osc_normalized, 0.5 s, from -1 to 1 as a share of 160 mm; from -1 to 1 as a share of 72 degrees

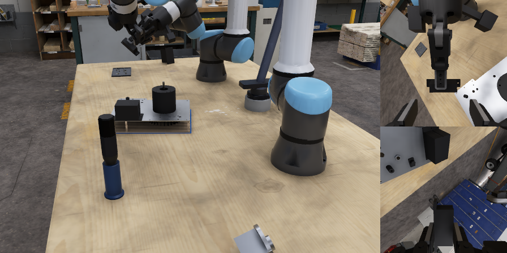R 453 -57 270, 79 34 -51, 12 74 67, 25. L 478 13 308, -9 -73 -68, -60 58 -55, 71. Camera 562 1199 510, -22 -88 -41, -97 24 0

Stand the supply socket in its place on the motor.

[0.000, 0.000, 0.000, 0.000, 0.000, 0.000, 1.00, -0.012, -0.144, -0.135, -0.003, 0.015, -0.008, -0.66]
